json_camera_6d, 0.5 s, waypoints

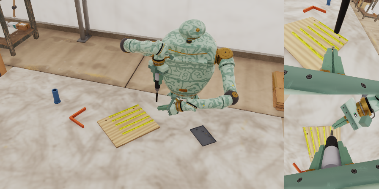R 89 -78 1592, 0 78 62, 69 45 -56, 30. L 109 83 1708, -84 11 54, 40 -55 73, 2. Base. Camera 1240, 0 -79 -61
{"right": {"position": [0.089, -0.078, 1.592], "rotation": [0.721, -0.433, 0.542, 0.693, 0.450, -0.563], "gripper": 0.030}, "left": {"position": [0.109, 0.083, 1.708], "rotation": [-0.379, -0.825, -0.419, 0.396, -0.553, 0.732], "gripper": 0.002}, "base": [0.000, 0.000, 0.000]}

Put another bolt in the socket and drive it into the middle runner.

{"right": {"position": [0.092, -0.075, 1.592], "rotation": [0.726, -0.430, 0.537, 0.688, 0.453, -0.567], "gripper": 0.021}, "left": {"position": [0.107, 0.081, 1.708], "rotation": [-0.375, -0.825, -0.423, 0.394, -0.555, 0.733], "gripper": 0.000}, "base": [0.000, 0.001, 0.001]}
